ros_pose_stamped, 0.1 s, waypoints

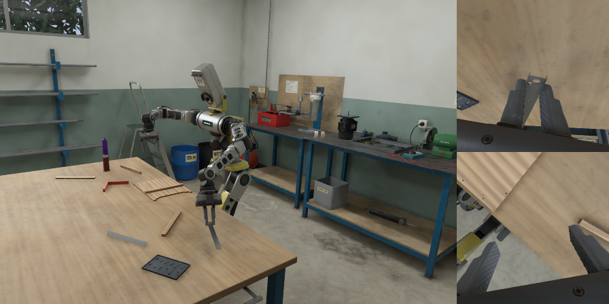R 393 -242 180, -1 17 -98, 82 -56 -11, 85. L 504 648 67, 18 44 -88, -92 39 0, 18. Base. Camera 1198 1711 708, -57 -78 -25, -81 59 3
right_pose: {position: {x: 0.3928, y: -0.2417, z: 0.1801}, orientation: {x: -0.883, y: -0.461, z: -0.035, w: 0.080}}
right_gripper: {position: 0.0850}
left_pose: {position: {x: 0.5040, y: 0.6479, z: 0.0667}, orientation: {x: -0.537, y: 0.806, z: 0.137, w: 0.206}}
left_gripper: {position: 0.0183}
base: {forward: 0.0000, left: 0.0000, turn_left: 0.000}

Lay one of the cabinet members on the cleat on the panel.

right_pose: {position: {x: 0.3905, y: -0.2277, z: 0.1801}, orientation: {x: -0.897, y: -0.413, z: -0.060, w: 0.147}}
right_gripper: {position: 0.0760}
left_pose: {position: {x: 0.5003, y: 0.6258, z: 0.0967}, orientation: {x: -0.568, y: 0.797, z: 0.116, w: 0.168}}
left_gripper: {position: 0.0107}
base: {forward: 0.0000, left: 0.0000, turn_left: -0.001}
